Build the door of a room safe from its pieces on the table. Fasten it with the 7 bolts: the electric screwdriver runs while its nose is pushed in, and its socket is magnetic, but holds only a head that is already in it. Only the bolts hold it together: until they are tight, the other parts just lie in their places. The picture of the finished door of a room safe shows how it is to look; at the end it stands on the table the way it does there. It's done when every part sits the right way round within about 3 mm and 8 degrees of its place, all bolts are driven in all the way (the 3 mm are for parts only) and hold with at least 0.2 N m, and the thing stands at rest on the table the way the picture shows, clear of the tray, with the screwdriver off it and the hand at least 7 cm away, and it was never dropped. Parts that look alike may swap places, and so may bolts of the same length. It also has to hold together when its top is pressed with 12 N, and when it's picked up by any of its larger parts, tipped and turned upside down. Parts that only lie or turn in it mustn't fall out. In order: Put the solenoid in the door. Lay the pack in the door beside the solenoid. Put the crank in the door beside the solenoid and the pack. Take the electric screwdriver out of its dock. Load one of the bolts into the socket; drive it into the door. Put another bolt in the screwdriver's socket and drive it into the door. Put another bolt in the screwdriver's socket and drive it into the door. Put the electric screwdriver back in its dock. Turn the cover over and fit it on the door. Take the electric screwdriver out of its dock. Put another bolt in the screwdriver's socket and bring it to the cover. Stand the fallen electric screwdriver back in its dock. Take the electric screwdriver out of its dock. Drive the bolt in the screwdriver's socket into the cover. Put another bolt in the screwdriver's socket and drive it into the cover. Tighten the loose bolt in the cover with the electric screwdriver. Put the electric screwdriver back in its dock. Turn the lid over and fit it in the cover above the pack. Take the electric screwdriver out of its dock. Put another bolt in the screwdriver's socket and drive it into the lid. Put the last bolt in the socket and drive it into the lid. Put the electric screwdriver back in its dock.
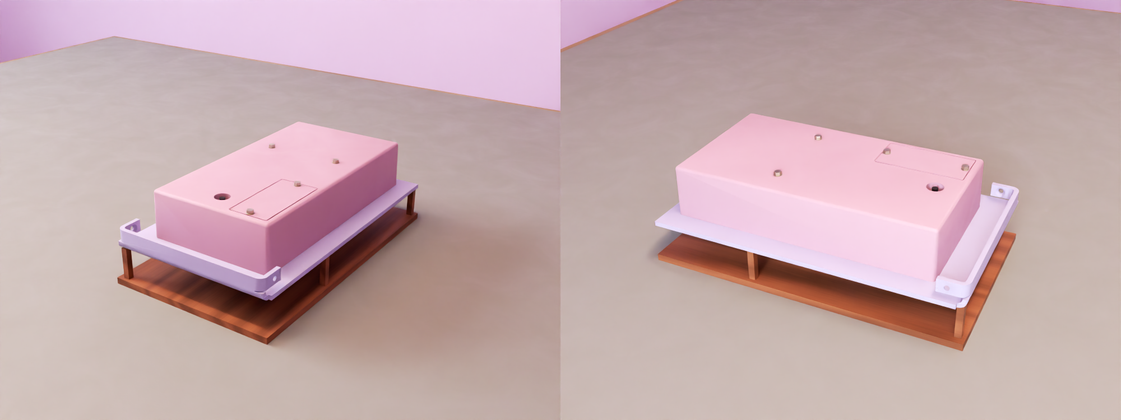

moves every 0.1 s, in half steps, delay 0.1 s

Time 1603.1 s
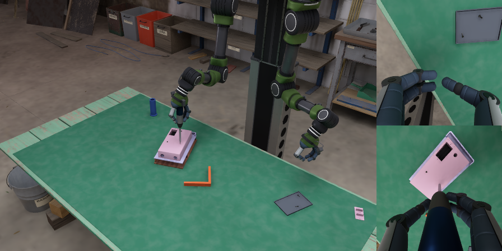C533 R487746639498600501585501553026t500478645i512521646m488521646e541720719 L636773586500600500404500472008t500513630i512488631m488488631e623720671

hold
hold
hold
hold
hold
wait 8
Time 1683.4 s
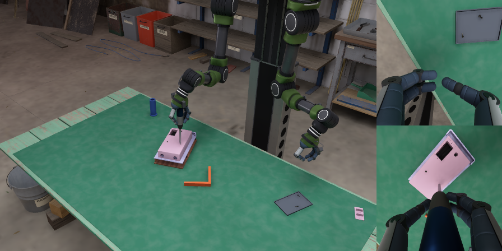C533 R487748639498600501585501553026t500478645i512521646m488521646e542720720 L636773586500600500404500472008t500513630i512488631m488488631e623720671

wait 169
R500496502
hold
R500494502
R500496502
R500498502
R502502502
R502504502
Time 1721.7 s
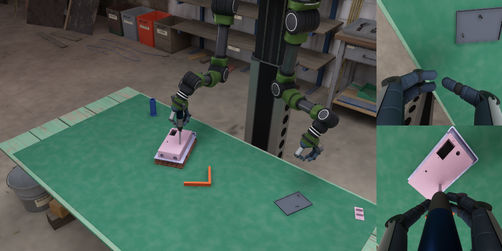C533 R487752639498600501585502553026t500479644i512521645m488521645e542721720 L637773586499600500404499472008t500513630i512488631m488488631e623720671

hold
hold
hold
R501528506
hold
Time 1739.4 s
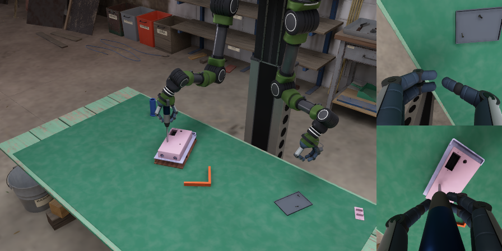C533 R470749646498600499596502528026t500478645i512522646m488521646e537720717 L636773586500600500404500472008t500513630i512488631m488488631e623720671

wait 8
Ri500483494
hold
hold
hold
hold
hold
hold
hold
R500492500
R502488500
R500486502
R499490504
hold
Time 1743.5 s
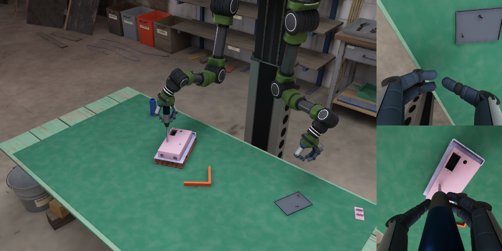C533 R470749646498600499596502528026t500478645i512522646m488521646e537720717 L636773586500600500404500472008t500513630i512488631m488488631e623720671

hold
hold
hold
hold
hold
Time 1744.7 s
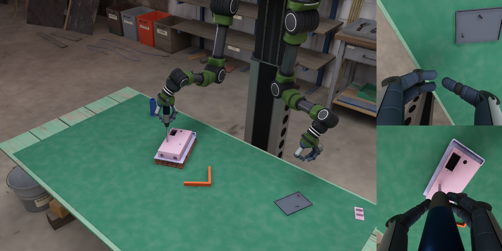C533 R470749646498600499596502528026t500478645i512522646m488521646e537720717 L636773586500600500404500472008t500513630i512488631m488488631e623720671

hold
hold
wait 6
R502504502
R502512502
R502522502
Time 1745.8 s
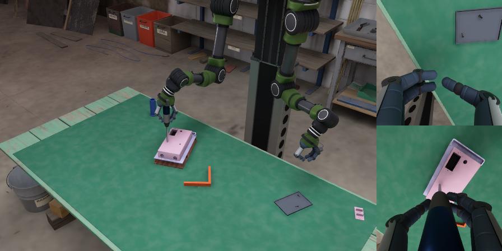C533 R470750646498600499596502528026t500478645i512522646m488521646e537720718 L636773586500600500404500472008t500513630i512488631m488488631e623720671

R502526502
R500526502
R502528502
R501526504
R501528504t500521491i500484495m500484495
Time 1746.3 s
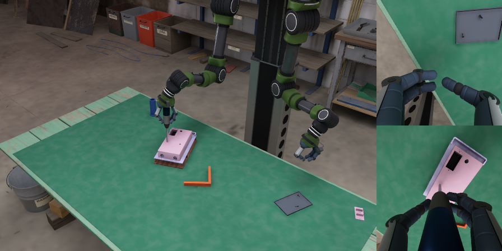C533 R470751646498600499596503528026t500479644i512522645m488521645e537720718 L637773586499600500404500472008t500513630i512488631m488488631e623720671

R501528504
R501530504t500521492
hold
hold
hold
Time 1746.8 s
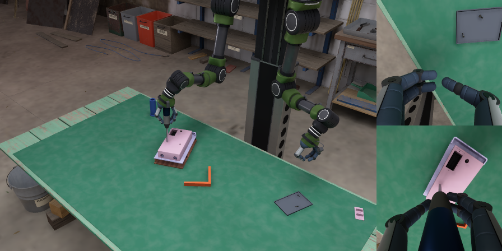C533 R470752645497600499596503528026t500479644i512522645m488521645e537720718 L637773586499600500404499472008t500513630i512488631m488488631e623720671

hold
hold
hold
hold
R501528506
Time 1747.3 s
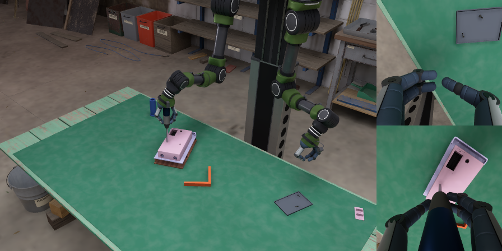C533 R469752645497600499596503529026t500479644i512522645m488521645e537720718 L637773586499600500404499472008t500513630i512488631m488488631e623720671

hold
R501530506
hold
hold
hold
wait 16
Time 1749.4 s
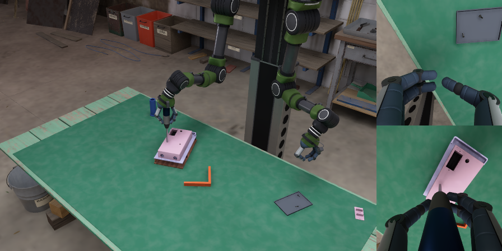C533 R469752645498600499596503528026t500479644i512522645m488521645e537720718 L637773586499600500404499472008t500513630i512488631m488488631e623720671

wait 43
R503528505
R503510505 L506502489500494500500
R505488507 L519504475500488500500
R501458518500504498500 L536508456500478500500
R496426534500508498500 L553512440500470500500
R486418565500514498500 L569514429500462500500
R477422593500520500500t500520492 L577516422500458500500
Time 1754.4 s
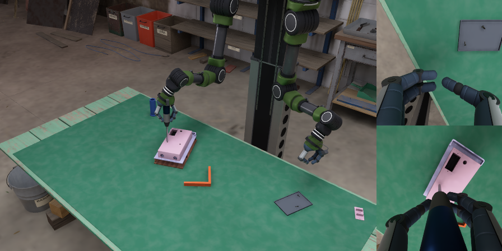C533 R469746648499600499597502526026t500479644i512523646m488522646e537720718 L642775579499600500408500461008t500513630i512488631m488488631e626722664

R471446619502524500500 L579516421498458500500
R464464632502524500500 L575516420498458498500
R464480636502524498500 L573516420498458498500
R464486636502524498500 L574514418500458498500
R466492636502526498500 L574512416498458500500
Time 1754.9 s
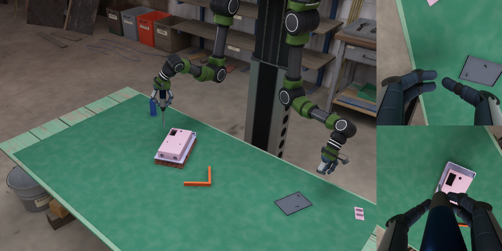C533 R462737673499600499600501510026t500479644i512523646m488522646e539721725 L658778561499600501425500434008t500513630i512488631m488488631e633721649

R467494638502526500500 L576512416498456500500
R469496641502526500500 L577514418498456500500
R469496641502526500500 L577514418498456500500
R469494639502524500500 L576516418498458498500
R469492639502524500500 L571516419498460498500
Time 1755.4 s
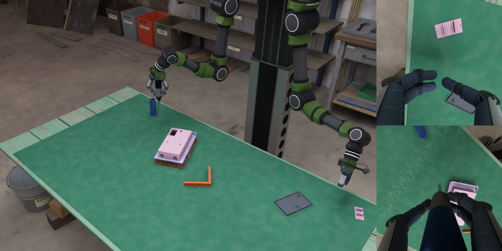C533 R456736697499600500600501494026t500479644i512523646m488522646e542721730 L672781546499600500445500417008t500513630i512488631m488488631e641718634

R469492639502524500500 L566516426498462498500
R471492639502526500500 L560514436498466500500
R469494641502526500500 L550510450498472500500
R467494642502526500500 L537506462500480500500
R465496640502524500500 L522502478
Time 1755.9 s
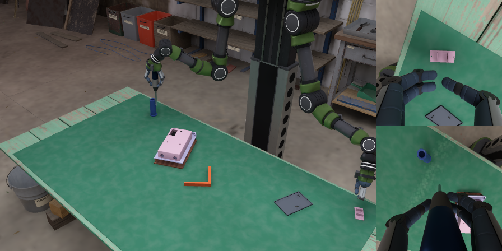C533 R449735727500600500597500476026t500479644i512523646m488522646e541721732 L684784532499600500467500406008t500513630i512488631m488488631e649713622

R464500634502524498500
R468506620502522498500 L504500499498498498500
R474516601502520500500
R483522572502514500500
R493528541
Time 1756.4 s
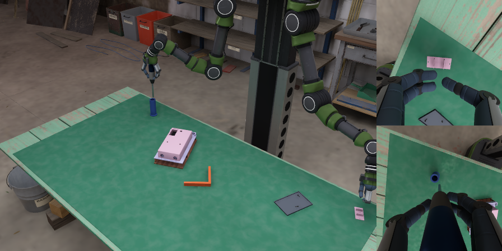C533 R444736747501600501593500463026t500479644i512523646m488522646e536721735 L686785530500600500469500405008t500513630i512488631m488488631e649712621

R499522518
R501514506 L500500500
hold
hold
hold
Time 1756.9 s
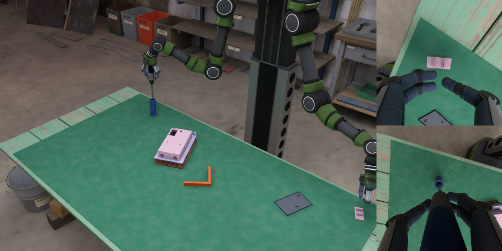C533 R443740751501600502592500461026t500479644i512523646m488522646e537721735 L685785530500600500469500405008t500513630i512488631m488488631e649712621

R500498502 L502498502
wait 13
Ri500482494
hold
hold
hold
hold
hold
hold
hold
hold
hold
hold
R500508502
R495522503
R495542503
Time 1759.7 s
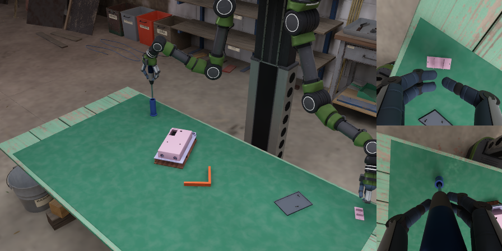C533 R443741751500600502592500461026t500479644i512523646m488522646e537721735 L686785530500600500469500405008t500513630i512488631m488488631e649712621

R497560504
R500574502
R500584500
R500586500
R500584500
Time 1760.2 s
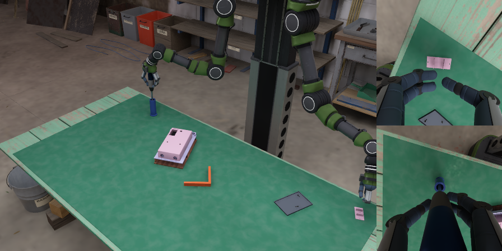C533 R442757751501600502592500461026t500479644i512523646m488521646e541721734 L686785530500600500469500405008t500513630i512488631m488488631e649712621

R500574502t500519493
R500562502
R500546500
R502532500
R502518500
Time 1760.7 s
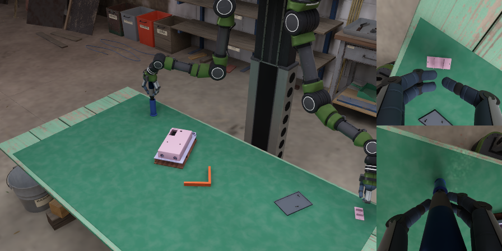C533 R442768751501600502592500461026t500479644i512522646m488521646e543722734 L686785530500600500469500405008t500513630i512488631m488488631e649712621

hold
hold
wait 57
R500500502
R500504502t500515495i500486496m500487496
Rt500505499i500495499m500496499
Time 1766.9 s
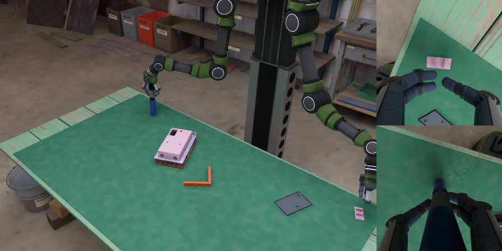C533 R442769751501600502592500461026t500479644i512523646m488521646e543722734 L686785530500600500469500405008t500513630i512488631m488488631e649712621

Rt500499500i500501500m500501500
Rt500498500i500502500m500502500
R502500502t500497500i500503500m500503500
Rt500496500i500504500m500504500
Rt500488500i500513500m500512500
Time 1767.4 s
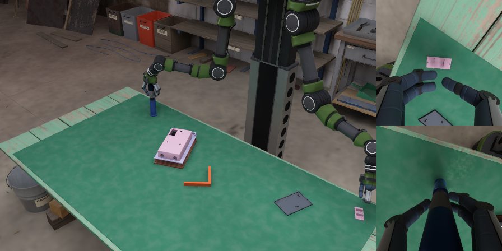C533 R442770751500600502592500461036t500474645i512527646m488526647e543722734 L686785530500600500469500405008t500513630i512488631m488488631e649712621

Rt500484500i500515500m500516500
Ri500511500
Rt500492500m500507500
Ri500502500
hold
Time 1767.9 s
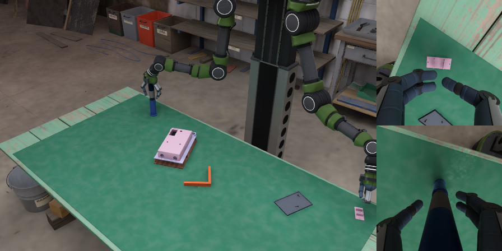C533 R442770751500600502592500461065t500458645i512540646m488541647e544722734 L686785530500600500469500405008t500513630i512488631m488488631e649712621

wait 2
R500496502
R500474502
R500446502
R500410502
R499382504498502500500
R497368504492506501500
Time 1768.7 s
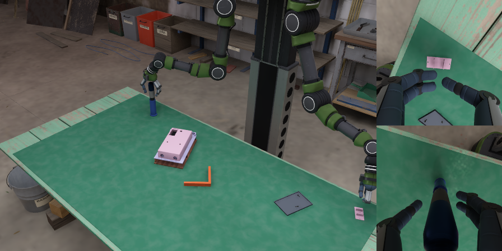C533 R442761751500600502592501461066t500458645i512540646m488541647e542721734 L686785530500600500469500405008t500513630i512488631m488488631e649712621

R496368501484514501500
R487392494467528500500
R478422486453542500500
R468452476443552500500
R461470469441558498500
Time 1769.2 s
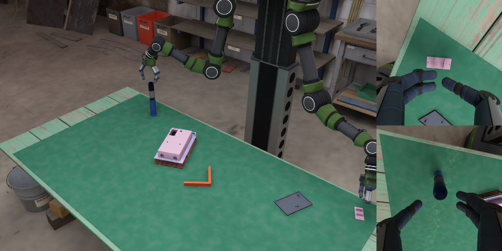C533 R440740749498599484585493447066t500458645i512541646m488541647e531720736 L686785530500600500469500405008t500513630i512488631m488488631e649712621

R458482464440562497500
R456490462442564494500
R456496460442564494500
R456500460445564490500
R456504460445566488500
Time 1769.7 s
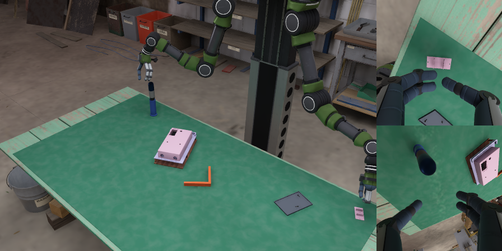C533 R431736740486586450557465425066t500458645i512541646m488541647e525718739 L686785530500600500469500405008t500513630i512488631m488488631e649712621

R454506459448568487500
R454506459448568485500
R455508457450570483500
R455510455453570479500
R457512454455570478500
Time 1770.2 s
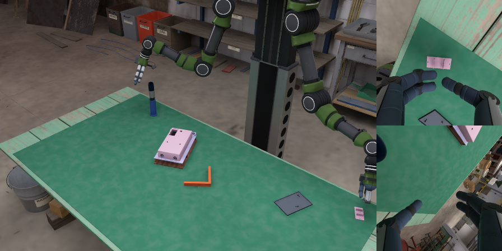C533 R422737731466567433516435426066t500458645i512541646m488541647e522718739 L686785530500600500469500405008t500513630i512488631m488488631e649712621

R457514454458570476500
R457516454458570474500
R459520454461572471500
R460522452461572469500
R462522453466572465500
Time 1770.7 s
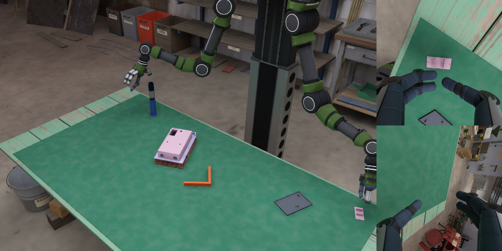C533 R412741721444555439468417454066t500458645i512541646m488541647e520717737 L686785530500600500469500405008t500513630i512488631m488488631e649712621

R460524450468572464500
R462526451468570462500
R464530451470570460500
R466534451473570459500
R470536452475570457500
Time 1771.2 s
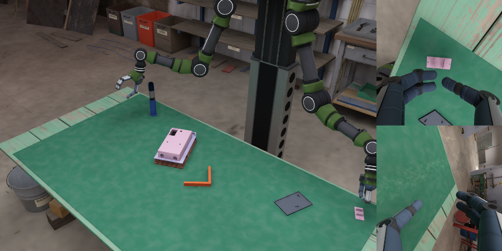C533 R404746711433560457435424495066t500458645i512541646m488541647e515715734 L686785530500600500469500405008t500513630i512488631m488488631e649712621

R474540455478570453500
R477544459480570452500
R484548463482568450500
R493554468485566449500
R508558479487566447500
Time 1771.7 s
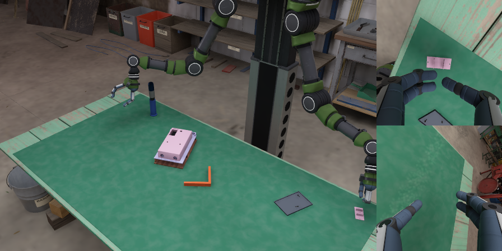C533 R400756703440577478422450538066t500458645i512541646m488541647e505711730 L686785530500600500469500405008t500513630i512488631m488488631e649712621

R520558491490564443500
R532554502492564442500
R541550511494562440500
R544544516496560440500
R543538520498558441500
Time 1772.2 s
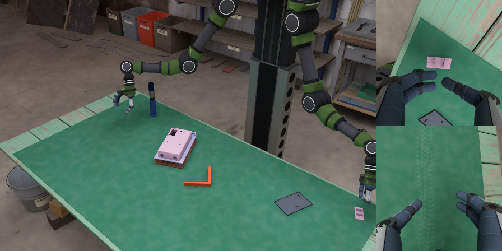C533 R405766702465593493431479570066t500458645i512541646m488541647e497706728 L686785530500600500469500405008t500513630i512488631m488488631e649712621

R539534521499552447500
R531528520500544453500
R524522516500532465500
R516514511501522474500
hold
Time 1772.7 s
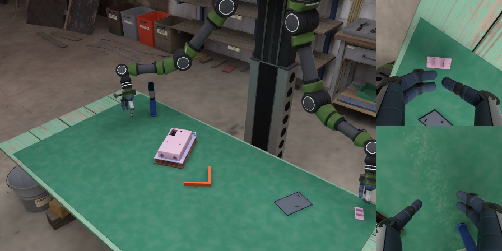C533 R412773706496600499453498588066t500458645i512541646m488541647e490701729 L686785530500600500469500405008t500513630i512488631m488488631e649712621

hold
R504500503
hold
hold
hold
hold
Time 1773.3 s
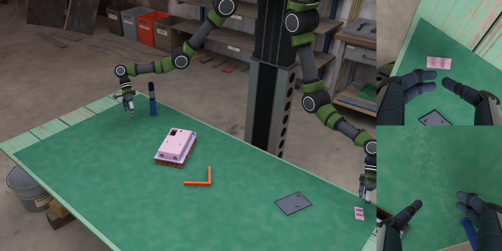C533 R413773706500600500456500590066t500458645i512541646m488541647e489701729 L686785530500600500469500405009t500513630i512488631m488488631e649712621

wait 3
Lt500506505i500494505m500494505
Lt500524516i500477515m500477515
Lt500546517i500455517m500454517
Lt500552509i500448509m500448509
Li500463501m500463501
Li500481497m500481497
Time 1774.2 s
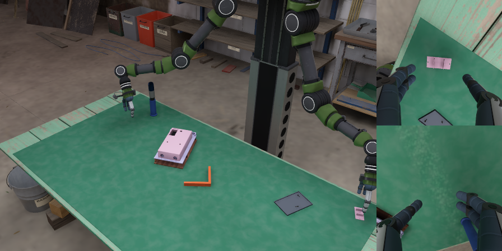C533 R413773706500600500456500590066t500458645i512541646m488541647e489701729 L686785530500600500469500405118t500568647i512433648m488433649e649712621

Lt500507498i500493498
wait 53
Lt500499500i500502500m500501500
L502506502t500490500i500510500m500510500
L504516503t500488500i500512500m500512500
L504534503t500489500i500511500m500511500
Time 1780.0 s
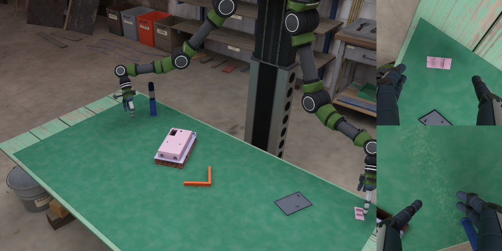C533 R413773706500600500456500590066t500458645i512541646m488541647e489701729 L686785530500600500469500405118t500569646i512434647m488433647e649712621

L506548503500500502500t500489499i500511499m500510499
L506558501t500489500i500511500m500511500
L506560501t500489500i500512500m500511500
L504558501t500488500i500512500m500512500
L502550500500500500500t500489500i500512500m500511500
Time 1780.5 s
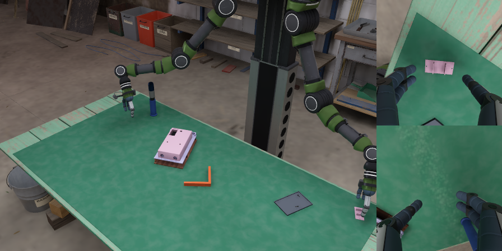C533 R413773706500600500456500590066t500458645i512541646m488541647e489701729 L686795530499600500469500405083t500551646i512451647m488450647e652709617

L500540500t500489500i500512500m500511500
L500528500t500488500i500511500m500512500
L500516502t500497500i500502500m500502500
Lt500491498i500507499m500507499
Lt500486497i500511498m500511498
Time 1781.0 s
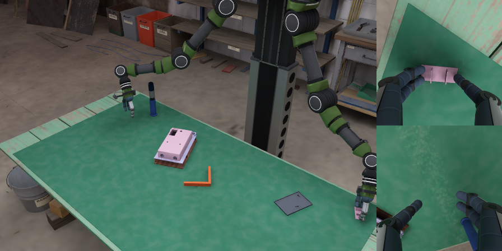C533 R413773706500600500456500590066t500458645i512541646m488541647e489701729 L686802530499600500469500405056t500537646i512465647m488464647e654707614

Lt500485497i500513498m500513498
Lt500489498i500510499m500510499
Lt500490498i500510499m500510499
Lt500491498i500509499m500508499
Lt500490498i500510498m500509498
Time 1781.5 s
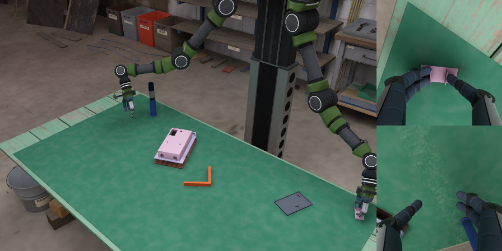C533 R413773706500600500456500590066t500458645i512541646m488541647e489701729 L686802530499600500469500405027t500521643i512478646m488477645e654707614

Li500510498m500509498
Lt500489497m500509498
Li500511498m500510498
Li500511497
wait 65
Li500511496
hold
hold
Li500511497
hold
hold
hold
hold
hold
hold
hold
hold
hold
hold
hold
hold
hold
hold
hold
hold
hold
hold
hold
Lt500489497
hold
hold
hold
hold
hold
hold
hold
hold
hold
hold
hold
hold
hold
hold
hold
hold
hold
hold
hold
hold
hold
hold
hold
hold
hold
hold
hold
hold
hold
hold
hold
hold
hold
hold
hold
hold
hold
hold
hold
hold
hold
hold
hold
hold
hold
hold
hold
hold
hold
hold
hold
hold
hold
hold
hold
hold
hold
R507498497500496502500 L502490500
R516496489497490508500 L502472500
R532494479496480513500 L491454506503502507500
R546492470492470521500 L472440519505502517500
